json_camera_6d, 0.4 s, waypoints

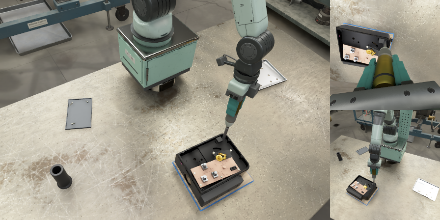R 221 -6 784, -4 70 71, 64 -53 56, 33. Camera 829, 8 -60 -80
{"arm": {"position": [0.221, -0.006, 0.784], "rotation": [-0.770, -0.475, 0.426, 0.637, -0.533, 0.557], "gripper": 0.033}}

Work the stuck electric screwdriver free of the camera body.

{"arm": {"position": [0.220, -0.011, 0.788], "rotation": [-0.772, -0.463, 0.436, 0.635, -0.527, 0.565], "gripper": 0.000}}
